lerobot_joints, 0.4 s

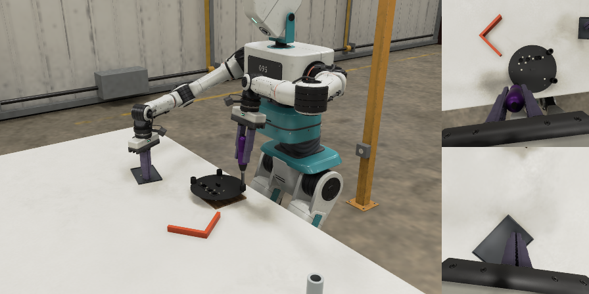R joints 57 28 -58 73 -123 94 -82, 547 -211 19, 0 -1 -100, 89 46 0, 2. L joints 97 39 -95 138 -97 88 -78, 322 122 164, 17 1 -98, 5 -100 0, 33. Torso joints 348. Base. Camera 1081 1237 751, -48 -79 -38, -85 52 -2
{"right_j1.pos": 56.8, "right_j2.pos": 27.6, "right_j3.pos": -58.1, "right_j4.pos": 72.7, "right_j5.pos": -122.7, "right_j6.pos": 94.2, "right_j7.pos": -81.8, "right_grip.pos": 2, "left_j1.pos": 96.7, "left_j2.pos": 38.5, "left_j3.pos": -94.9, "left_j4.pos": 137.6, "left_j5.pos": -96.8, "left_j6.pos": 87.8, "left_j7.pos": -77.6, "left_grip.pos": 26, "t1.pos": 347.8, "forward.pos": 0.0, "left.pos": 0.0, "turn_left.pos": 0.0}

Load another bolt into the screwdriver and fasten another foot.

{"right_j1.pos": 56.8, "right_j2.pos": 27.0, "right_j3.pos": -58.3, "right_j4.pos": 72.1, "right_j5.pos": -122.4, "right_j6.pos": 94.3, "right_j7.pos": -81.8, "right_grip.pos": 10, "left_j1.pos": 96.1, "left_j2.pos": 38.5, "left_j3.pos": -95.5, "left_j4.pos": 137.6, "left_j5.pos": -97.8, "left_j6.pos": 87.5, "left_j7.pos": -77.6, "left_grip.pos": 18, "t1.pos": 347.3, "forward.pos": 0.0, "left.pos": 0.0, "turn_left.pos": 0.0}
